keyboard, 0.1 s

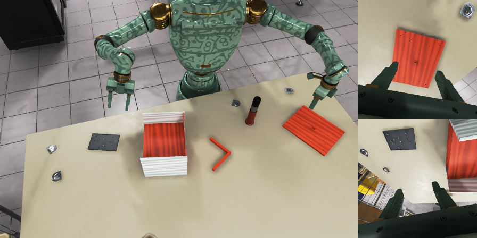R -278 925 728, -22 85 -48, 97 25 0, 62. L 652 1033 828, 0 100 0, 73 0 68, 80. Base. Camera 1219, -1 82 58, 100 2 0

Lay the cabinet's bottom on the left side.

L> d5 f16 s5 x40
